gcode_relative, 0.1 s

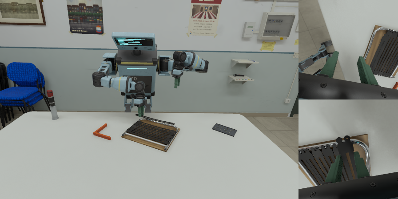R 506 43 69, 18 4 -98, -88 46 -14, 27. L 440 302 275, 0 0 -100, 89 -45 0, 44. Base. Camera 1630 64 654, -92 3 -38, 2 100 2

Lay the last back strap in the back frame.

T1 G91 G1 X2.0 Y5.4 Z-7.3 A0.0 B0.0 C0.0 S17.0
